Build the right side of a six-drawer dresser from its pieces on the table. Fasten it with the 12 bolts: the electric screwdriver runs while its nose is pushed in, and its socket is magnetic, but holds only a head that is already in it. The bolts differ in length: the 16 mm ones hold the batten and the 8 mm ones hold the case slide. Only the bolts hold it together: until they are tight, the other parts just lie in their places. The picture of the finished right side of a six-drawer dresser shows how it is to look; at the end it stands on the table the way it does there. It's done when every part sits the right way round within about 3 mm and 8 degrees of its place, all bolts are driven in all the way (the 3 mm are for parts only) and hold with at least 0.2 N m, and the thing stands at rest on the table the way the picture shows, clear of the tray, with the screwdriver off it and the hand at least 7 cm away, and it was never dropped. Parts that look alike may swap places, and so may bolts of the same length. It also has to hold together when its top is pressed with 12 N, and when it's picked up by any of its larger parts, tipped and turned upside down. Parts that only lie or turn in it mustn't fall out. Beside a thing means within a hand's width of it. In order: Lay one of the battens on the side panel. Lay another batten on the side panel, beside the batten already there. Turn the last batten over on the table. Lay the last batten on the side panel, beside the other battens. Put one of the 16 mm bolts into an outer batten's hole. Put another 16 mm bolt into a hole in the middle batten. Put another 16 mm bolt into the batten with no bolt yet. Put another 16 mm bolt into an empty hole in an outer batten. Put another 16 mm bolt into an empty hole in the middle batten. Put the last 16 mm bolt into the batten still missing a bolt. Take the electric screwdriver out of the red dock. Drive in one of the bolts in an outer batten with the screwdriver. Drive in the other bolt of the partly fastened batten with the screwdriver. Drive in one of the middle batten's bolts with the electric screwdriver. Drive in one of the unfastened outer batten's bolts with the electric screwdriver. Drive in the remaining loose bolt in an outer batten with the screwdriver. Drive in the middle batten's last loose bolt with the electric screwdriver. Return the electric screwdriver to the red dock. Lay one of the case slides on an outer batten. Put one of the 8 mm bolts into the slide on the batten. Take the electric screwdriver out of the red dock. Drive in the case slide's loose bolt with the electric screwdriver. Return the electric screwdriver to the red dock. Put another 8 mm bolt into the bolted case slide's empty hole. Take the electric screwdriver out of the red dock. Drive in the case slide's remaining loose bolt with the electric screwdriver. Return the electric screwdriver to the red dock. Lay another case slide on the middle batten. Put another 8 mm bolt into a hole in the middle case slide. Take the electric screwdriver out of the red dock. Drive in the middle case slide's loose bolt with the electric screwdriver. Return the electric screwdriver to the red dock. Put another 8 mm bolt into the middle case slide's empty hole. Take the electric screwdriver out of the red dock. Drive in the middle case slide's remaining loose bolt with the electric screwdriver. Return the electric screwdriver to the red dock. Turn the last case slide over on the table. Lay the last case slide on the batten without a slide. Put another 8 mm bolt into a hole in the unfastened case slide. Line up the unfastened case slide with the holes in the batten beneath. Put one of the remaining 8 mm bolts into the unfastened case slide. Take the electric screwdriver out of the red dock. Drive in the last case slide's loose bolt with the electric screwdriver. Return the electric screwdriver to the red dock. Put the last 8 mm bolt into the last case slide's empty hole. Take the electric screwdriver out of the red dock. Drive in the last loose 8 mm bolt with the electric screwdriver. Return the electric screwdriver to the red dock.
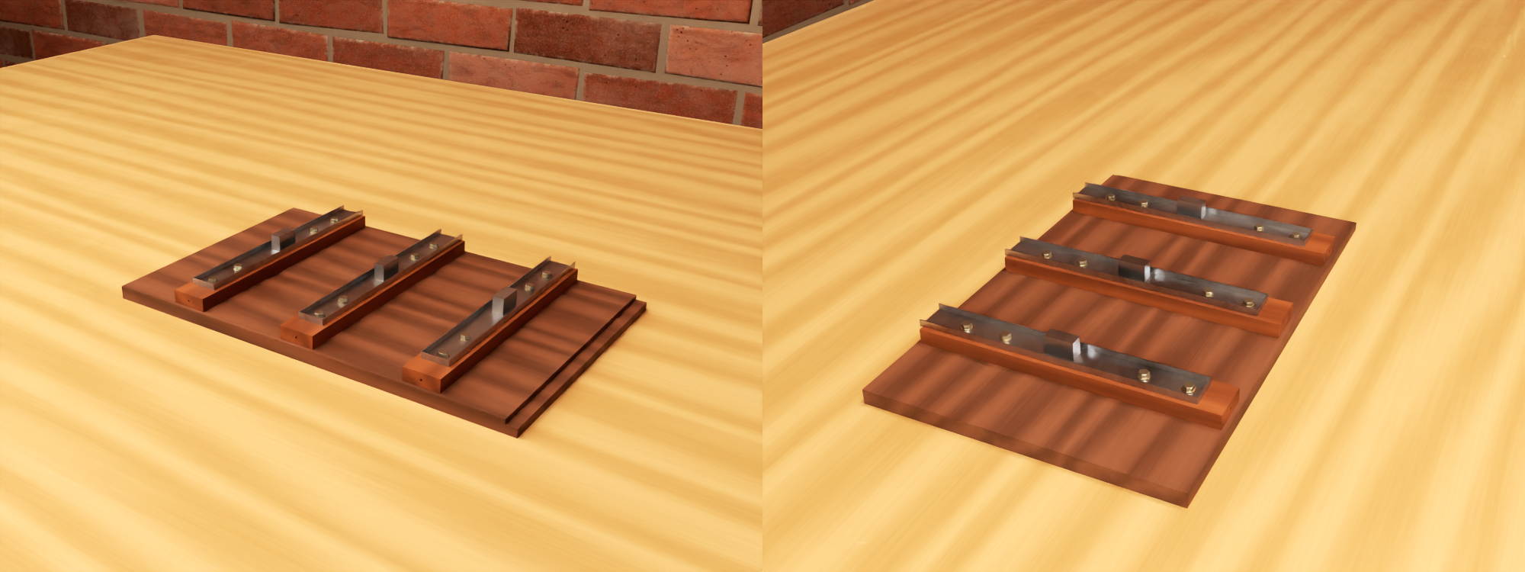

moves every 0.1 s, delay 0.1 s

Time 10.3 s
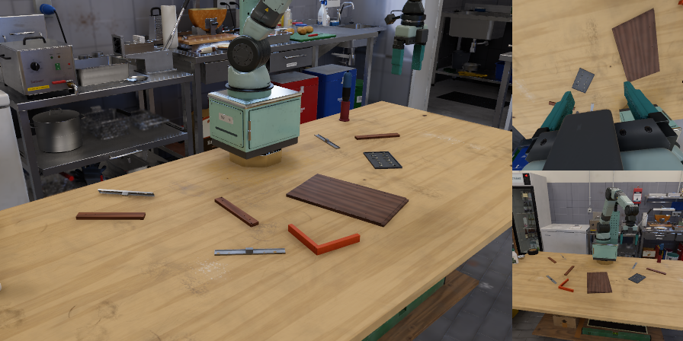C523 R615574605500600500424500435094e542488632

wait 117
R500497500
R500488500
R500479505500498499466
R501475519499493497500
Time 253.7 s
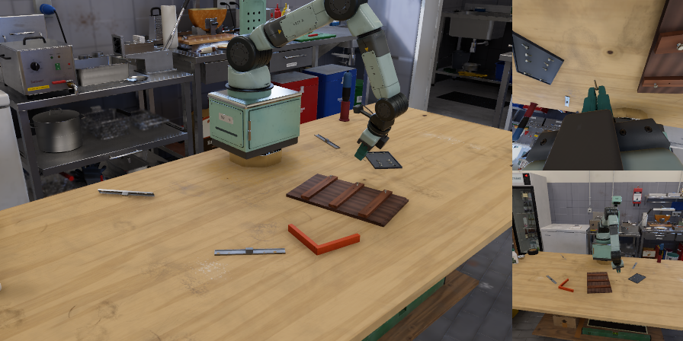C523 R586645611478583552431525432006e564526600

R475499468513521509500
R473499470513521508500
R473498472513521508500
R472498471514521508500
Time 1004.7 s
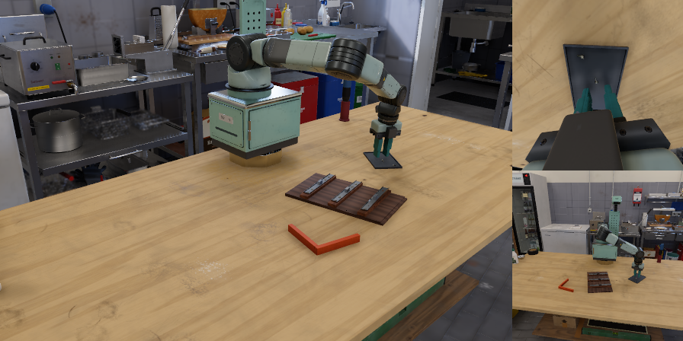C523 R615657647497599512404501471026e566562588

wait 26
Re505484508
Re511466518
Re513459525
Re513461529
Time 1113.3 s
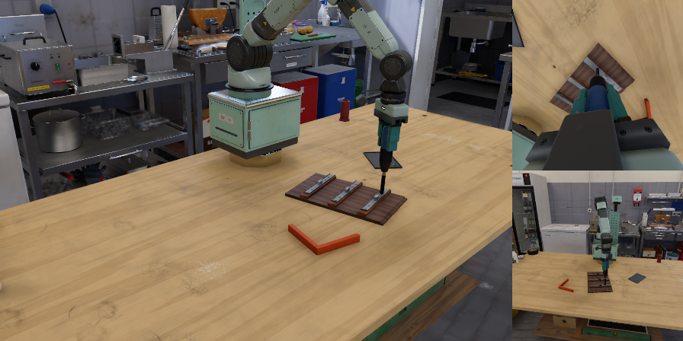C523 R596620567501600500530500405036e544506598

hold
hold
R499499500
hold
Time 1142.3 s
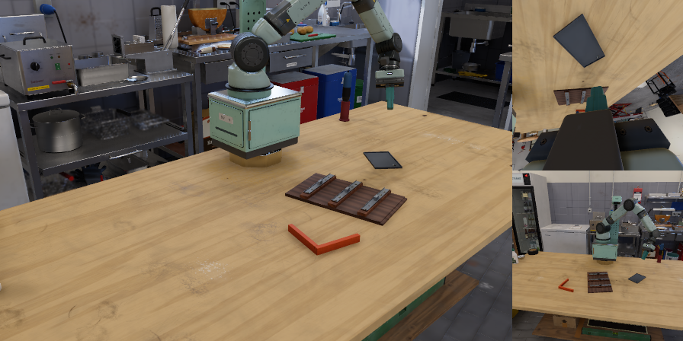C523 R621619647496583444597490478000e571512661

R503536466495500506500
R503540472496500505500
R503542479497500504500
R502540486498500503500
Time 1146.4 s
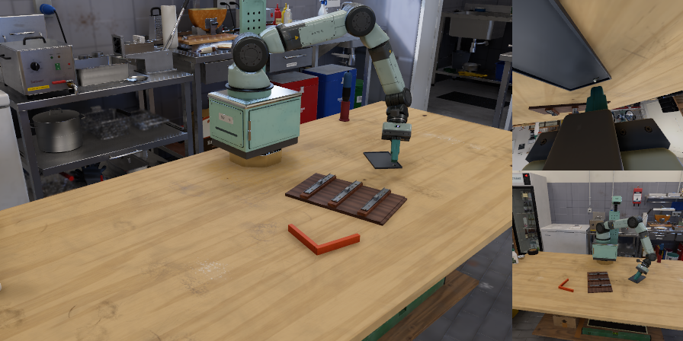C523 R622656629486576437598500478000e586543659

R499505499
hold
R500501500
R501500502
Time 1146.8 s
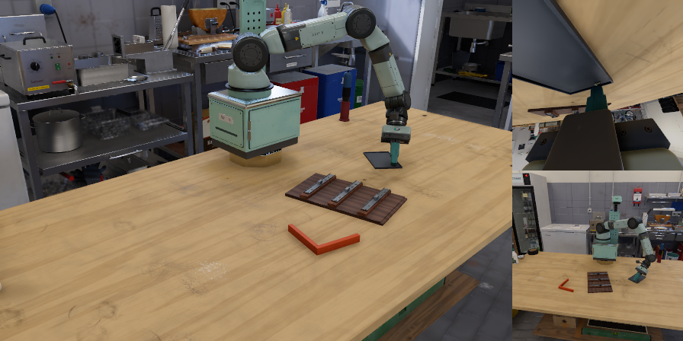C523 R622658628486576437598500478000e587544659

R501500504
R501500504
R500499503
R500499503
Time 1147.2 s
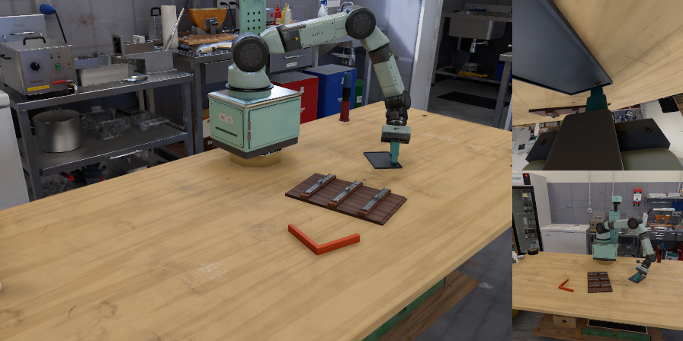C523 R622658629486576437598500478000e587544659

R500500503
R500500502
hold
hold
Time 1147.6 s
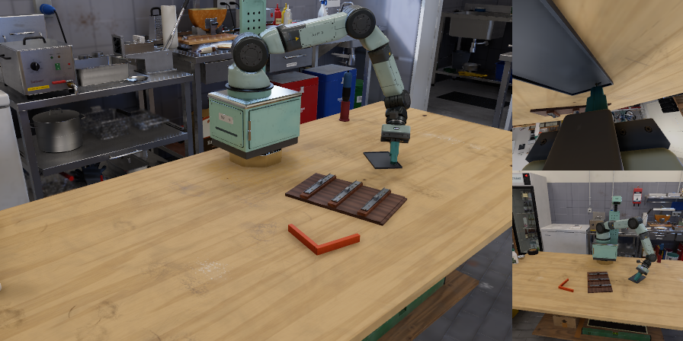C523 R622657630486576437598500478000e586544660

hold
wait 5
R500499499
R500497499
R500492499500501500540
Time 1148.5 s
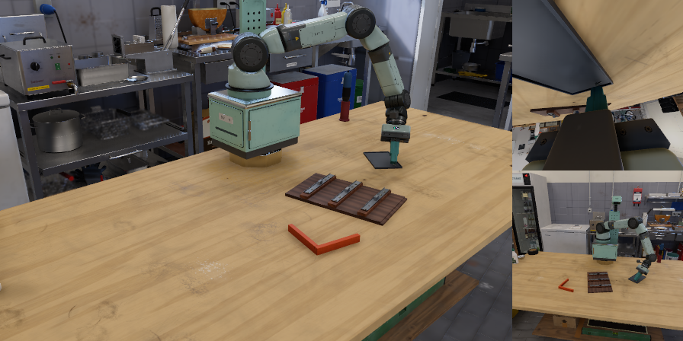C523 R622657630486576437598500478000e586543659

R500487500500501500540
R500489500500500500540
R500495500500500500540
R499499500500500500528
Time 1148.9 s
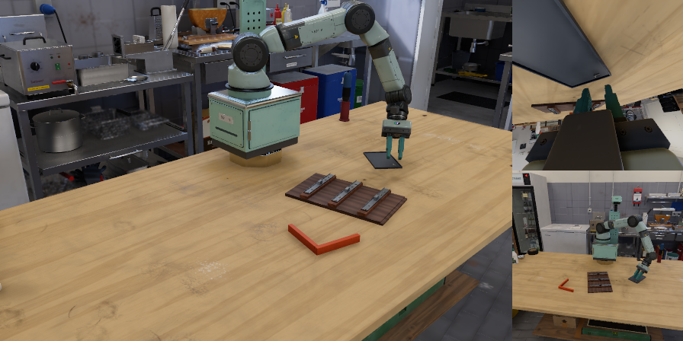C523 R622653630486577437597500478042e585540659

hold
R500500500
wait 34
R500499500501501499470
R500495500502504496500
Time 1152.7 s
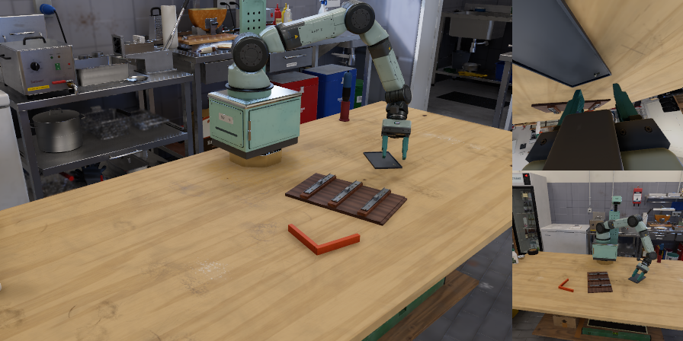C523 R622653630486577438597500477056e585540659

R499492500503509493500
R498495501506516489500
R498499502509521485500
R498500503509524484500
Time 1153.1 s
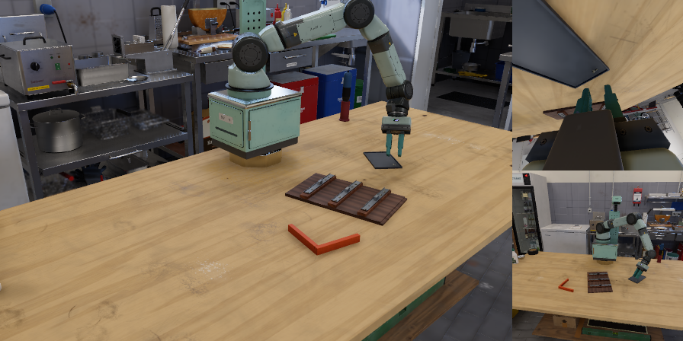C523 R621651630486584448589487456026e584534655

R498502503509526485500
R498502504510526487500
R498501503510526488500
R499501503510528489500
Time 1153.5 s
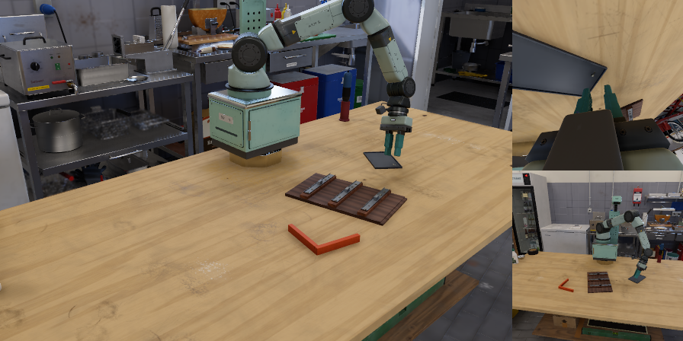C523 R620651632488593466561480423026e582529648

R498502503510528490500
R498500502511528491500
R498500503511528493500
R499501503510526495500
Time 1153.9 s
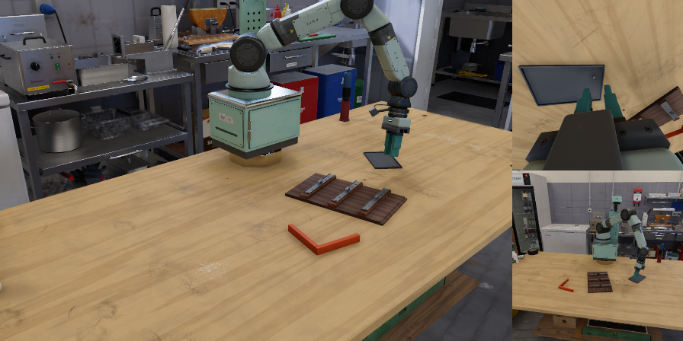C523 R620652633490598486520488403026e580526639

R499503503509524497500
R499507502508519498500
R499511501505513499500
R500511500503507500500
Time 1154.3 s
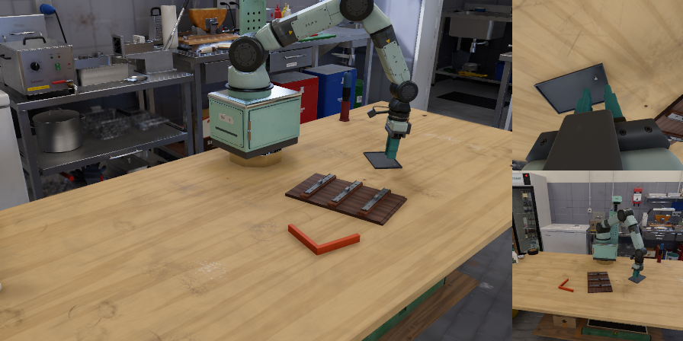C523 R619654634491600499491499400026e579528632

R500509499501503500500
R501505499
hold
R500500500
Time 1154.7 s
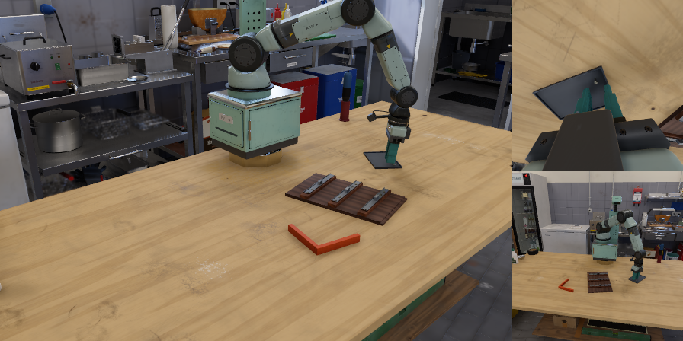C523 R619657634491600500489499401026e580530632

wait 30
R500500500500500500487
hold
hold
hold
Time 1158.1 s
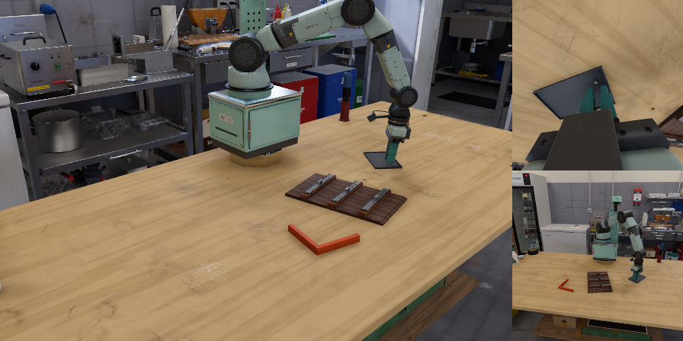C523 R619657634491600500489499401013e580530632

R500501500
R499505501501503500500
R499508502501504500500
R499508501500503500500
R500506500
